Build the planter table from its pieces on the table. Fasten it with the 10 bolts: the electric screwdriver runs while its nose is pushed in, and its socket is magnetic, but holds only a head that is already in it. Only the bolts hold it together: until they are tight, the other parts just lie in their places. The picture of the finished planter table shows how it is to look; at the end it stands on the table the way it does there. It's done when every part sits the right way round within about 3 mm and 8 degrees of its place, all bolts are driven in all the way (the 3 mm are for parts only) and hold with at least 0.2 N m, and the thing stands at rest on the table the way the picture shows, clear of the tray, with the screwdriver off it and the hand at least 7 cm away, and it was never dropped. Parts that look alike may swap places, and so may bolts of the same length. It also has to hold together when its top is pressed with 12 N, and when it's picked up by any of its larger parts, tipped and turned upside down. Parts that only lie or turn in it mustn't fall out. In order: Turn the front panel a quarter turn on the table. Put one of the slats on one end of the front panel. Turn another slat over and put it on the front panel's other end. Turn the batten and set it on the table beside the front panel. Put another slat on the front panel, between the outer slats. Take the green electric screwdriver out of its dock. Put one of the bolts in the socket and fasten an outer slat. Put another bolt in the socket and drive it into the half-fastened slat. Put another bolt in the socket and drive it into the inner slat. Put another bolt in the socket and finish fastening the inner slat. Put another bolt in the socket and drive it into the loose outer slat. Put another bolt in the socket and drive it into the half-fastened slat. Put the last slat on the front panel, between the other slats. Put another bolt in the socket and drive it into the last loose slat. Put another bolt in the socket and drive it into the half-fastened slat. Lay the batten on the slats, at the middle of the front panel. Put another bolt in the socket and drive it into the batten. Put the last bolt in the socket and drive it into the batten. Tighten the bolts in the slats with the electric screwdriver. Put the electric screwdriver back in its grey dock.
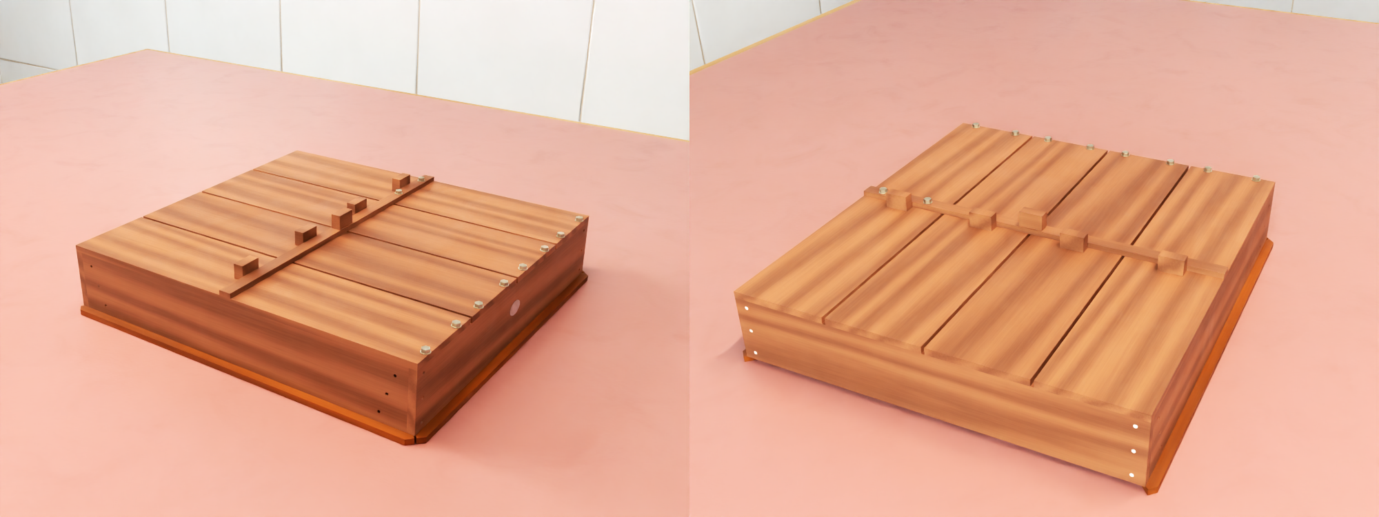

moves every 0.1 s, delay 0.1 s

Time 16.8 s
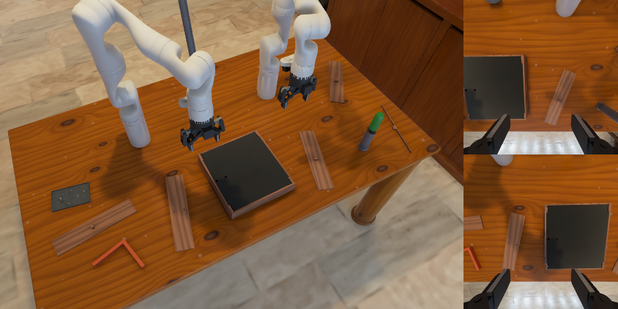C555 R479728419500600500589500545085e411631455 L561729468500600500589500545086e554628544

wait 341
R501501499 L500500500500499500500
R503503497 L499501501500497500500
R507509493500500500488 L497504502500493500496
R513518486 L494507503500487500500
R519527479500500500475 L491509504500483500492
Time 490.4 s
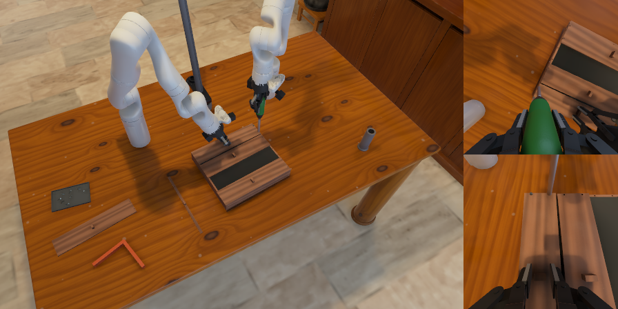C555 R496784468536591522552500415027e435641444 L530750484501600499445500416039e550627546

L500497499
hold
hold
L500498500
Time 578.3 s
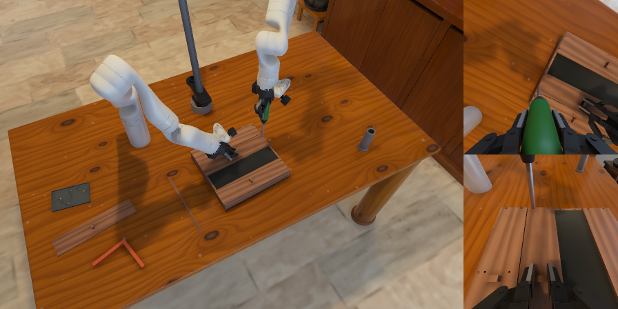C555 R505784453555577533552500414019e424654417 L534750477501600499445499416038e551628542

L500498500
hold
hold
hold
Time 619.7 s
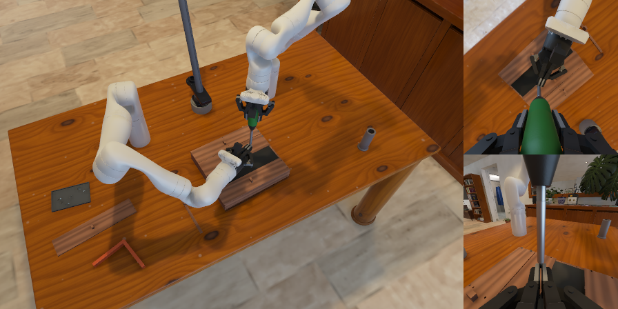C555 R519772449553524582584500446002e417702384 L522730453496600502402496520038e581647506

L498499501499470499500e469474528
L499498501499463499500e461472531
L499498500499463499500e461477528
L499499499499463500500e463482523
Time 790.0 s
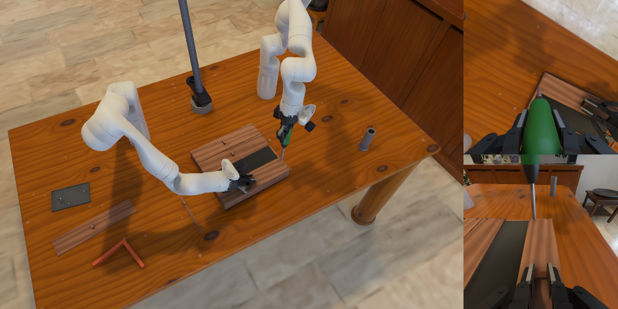C555 R521784421570558542552500414019e416678394 L552750445501600500445500416038e560636516

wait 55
R500500500500500500504
hold
R500500500500500500505 L500498500
L500497500
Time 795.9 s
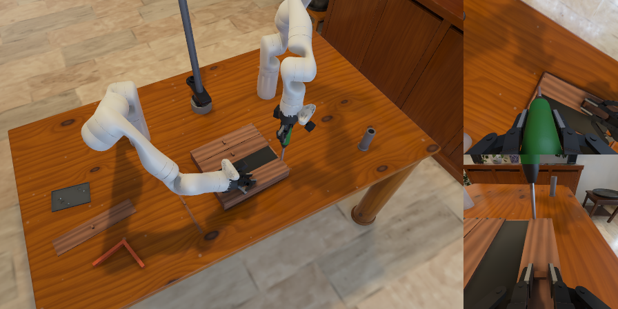C555 R521784421570558542552500414024e416678394 L552750445501600500445500416038e560636516

L500495500
L500492500
L500488499
L499482500
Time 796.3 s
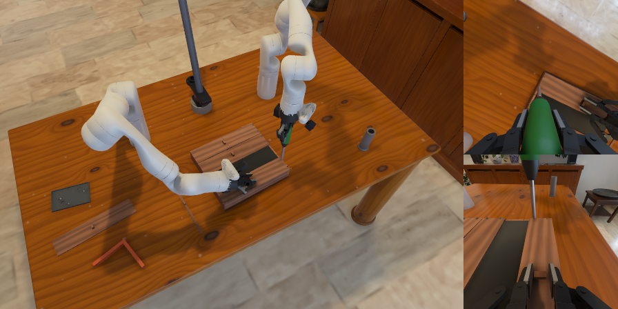C555 R521784421570557542552500414024e416678394 L552748446501600499445500416038e560635517

R500500500500500500505 L498475500
R500498499 L491471502
R500495499 L482472504
R500488499 L470479508500500501500
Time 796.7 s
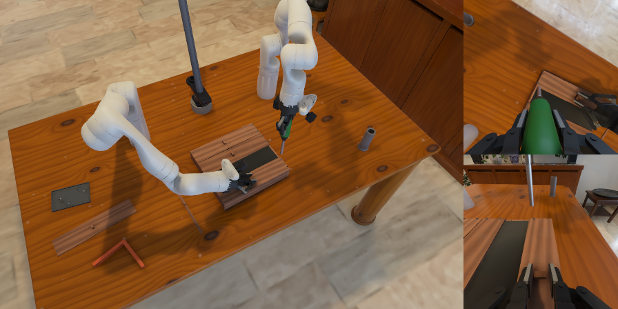C555 R521784420570557542552500414024e416678394 L550737446501600499445500416038e558634521

R500481500500500500505 L460485510499500501500
R498477501501501501505 L454490512
R494478501502502502495 L454488512499500501500
R483483500505505505500 L457488511
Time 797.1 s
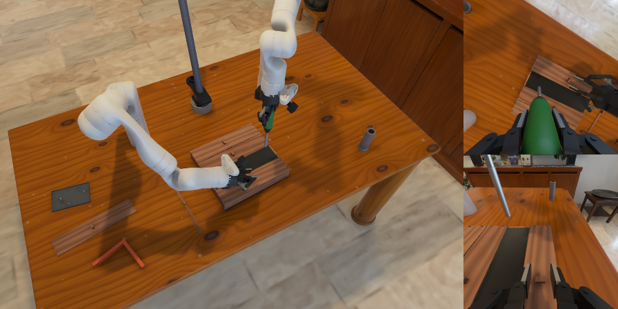C555 R521776421570558542551501414025e415671398 L532731451500600498445498416038e553632525

R470490499510510509500 L461489509
R459496498514514513500e487474521 L472493506500501501500
R452500498515516515497 L486497503
R448501498516517516500 L495499501
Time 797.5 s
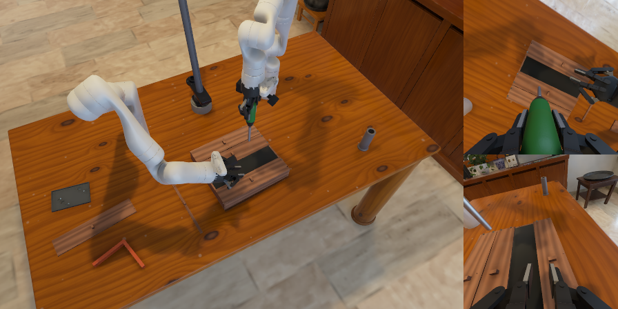C555 R507772420568562540534522409022e410661406 L518727454499600498445497417038e549631527

R446503498516518517500
R447503499516518516500
R447503498516519516500
R447504497515520516500
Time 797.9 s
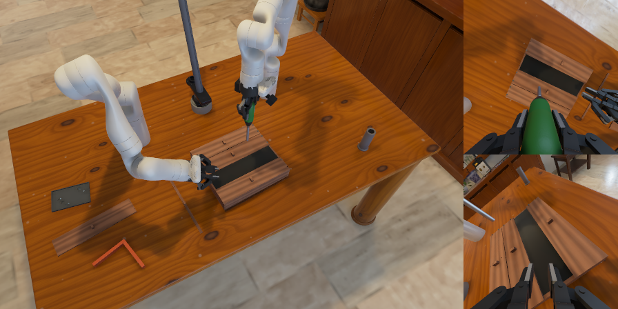C555 R483773420563568537500548412022e404651415 L517728454498600498445497417038e549631527

R447504498515520516497
R447504499515520516500
R447503499514520516505
R447503495514521515500
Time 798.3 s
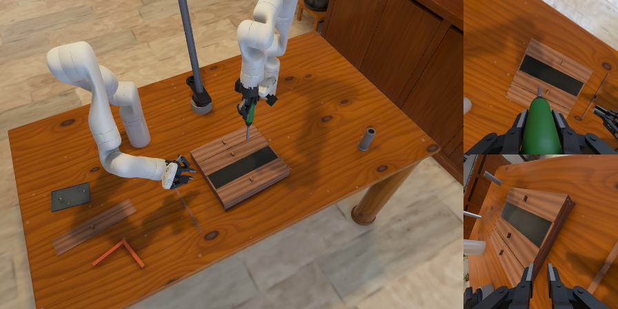C555 R460774419558574534462562431017e399645423 L517728454498600498445497417038e549631527

R449503491514522515500
R450503486513522516500
R452503481513523516500
R451504479512523515500
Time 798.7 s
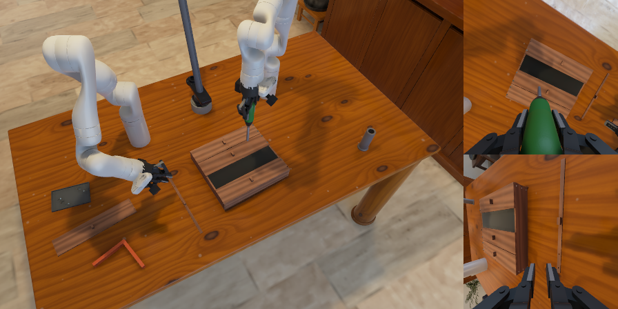C555 R438774415553580530430561463017e397642428 L517728454498600498445497417038e549631527

R449506480511522513497
R448505483510521513507
R449505486510521512500e498505492
R449503490509521512500
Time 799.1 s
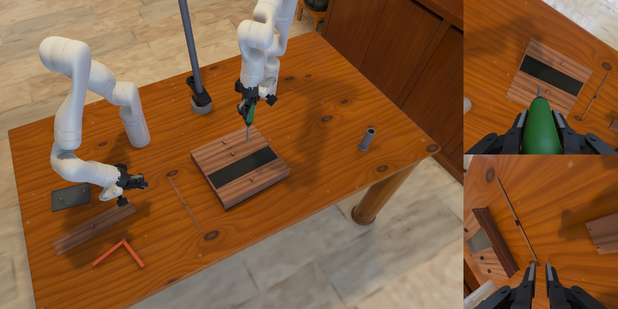C555 R417776407547584527413549499014e395643427 L517728454498600498445497417038e549631527

R448503495509521511500
R448502499508521511500
R449503503508521510496
R448502505507521510500
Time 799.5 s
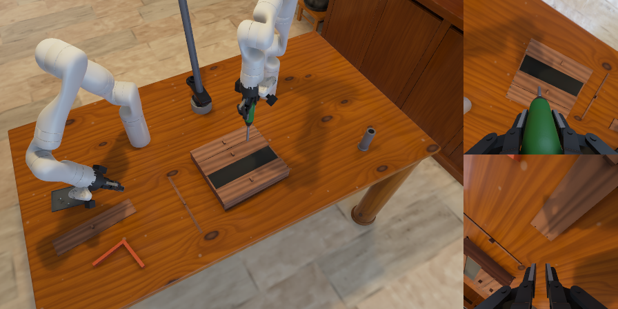C555 R394777406541588524412532534014e392645425 L517728454498600498445497417038e549631527

R448502508507522511500
R448502512507523511500
R449504517507525511500
R454507518507524510500
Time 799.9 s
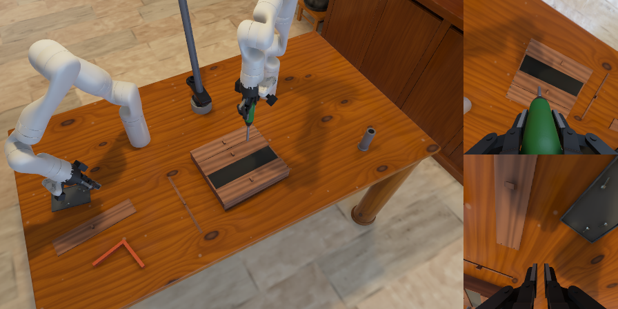C555 R371778410535592520426514565010e387646424 L517728454498600498445497417038e549631527

R462510518506522509500
R474516514504516507503
R485522508502509504500
R495526503501504502500
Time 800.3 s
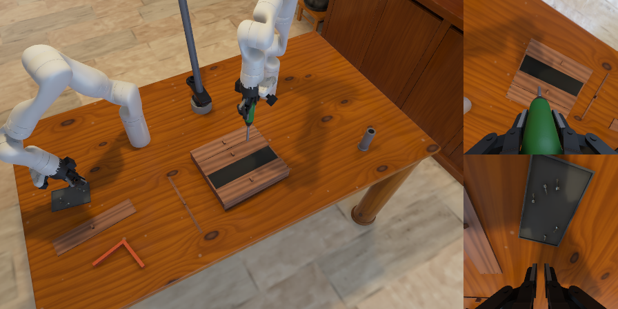C555 R357783417530594517447502585014e382648421 L517728454498600498445497417038e549631527

R499524500500501501496
R501518499
R499510500e500507492
R499503500
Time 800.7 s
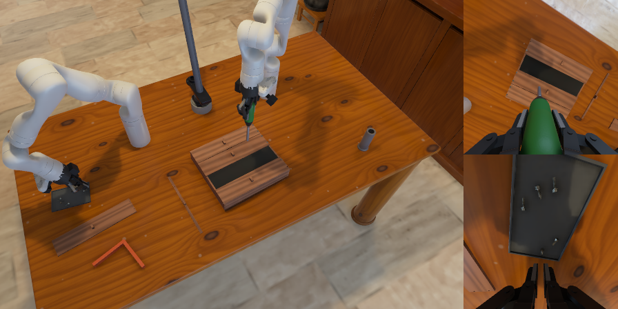C555 R356792417530594517449501586008e378654416 L517728454498600498445497417038e549631527

R500501500
hold
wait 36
R500501500
R500502500500501500500
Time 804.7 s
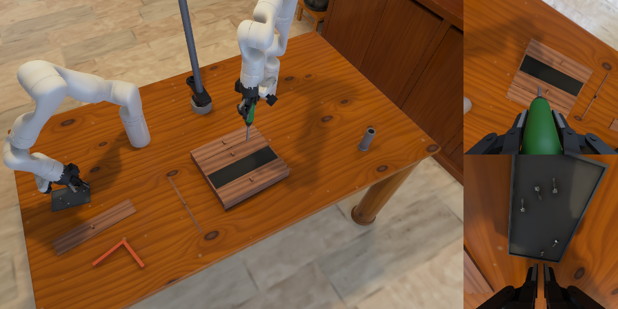C555 R356793417529594517448501586008e378655414 L517728454498600498445497417038e549631527

R500505500501503500500
R500509501501504500500
R499510501500503500500
R500508501500502500500
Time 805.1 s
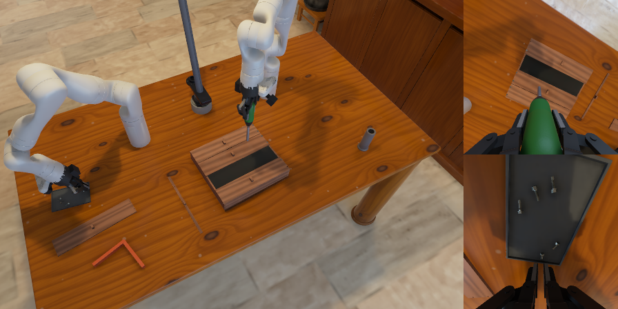C555 R356795417530594517451500587008e377657413 L517728454498600498445497417038e549631527

R500505500
R500503500
hold
R500501500
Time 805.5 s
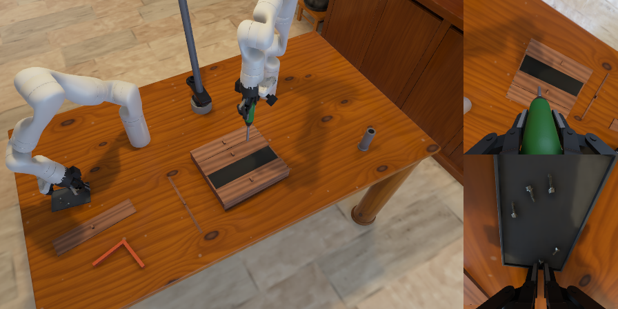C555 R356798418530594516453500588008e376658412 L517728454498600498445497417038e549631527

R500500500500500500492
hold
hold
hold
hold
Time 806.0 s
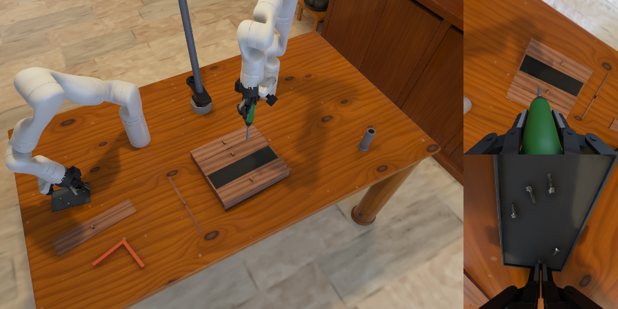C555 R356798418530594516453500588002e376658412 L517728454498600498445497417038e549631527

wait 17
R500497500
R499494499
R495494497
R492497496
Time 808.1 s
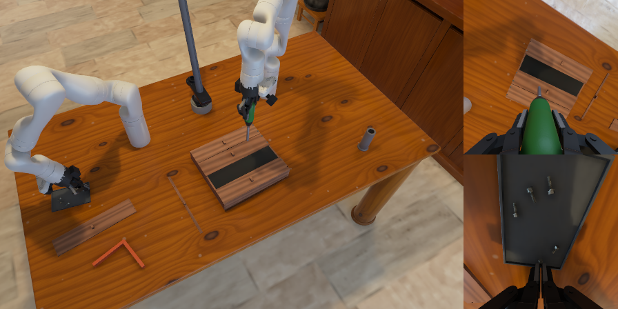C555 R356796417530594516453500588002e376657412 L517728454498600498445497417038e549631527

R493502497
R497505498
R500505499
R500503499500500500514
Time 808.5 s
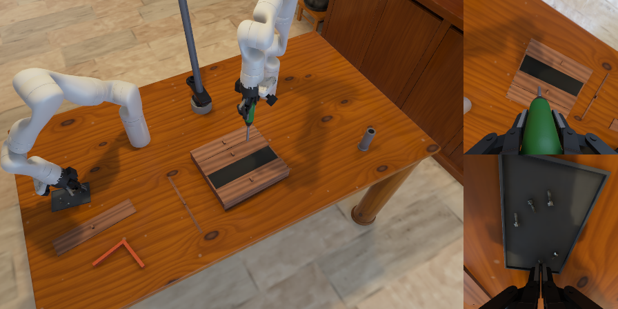C555 R353797416530594516453500588002e375659411 L517728454498600498445497417038e549631527

R500502500
R500501500499500502500
R500501500496500506500
R501501500494500511489
